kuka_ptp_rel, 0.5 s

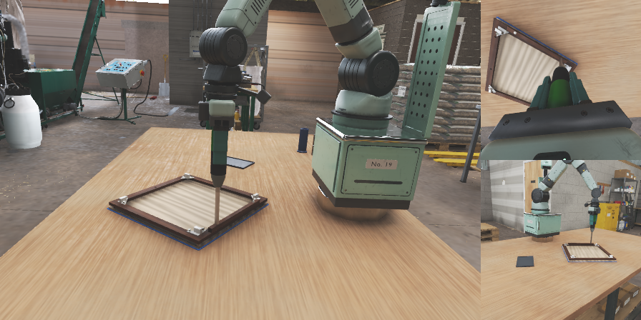R joints -21 34 12 112 -12 35 35, 387 193 196, 0 0 -100, -8 100 0, 35. Camera 373 879 396, -4 -96 -29, -100 3 5

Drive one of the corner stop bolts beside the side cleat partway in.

PTP_REL {A1 0.28, A2 1.63, A3 0.35, A4 -6.31, A5 0.44, A6 4.73, A7 -1.35}
GRIP(25.1)
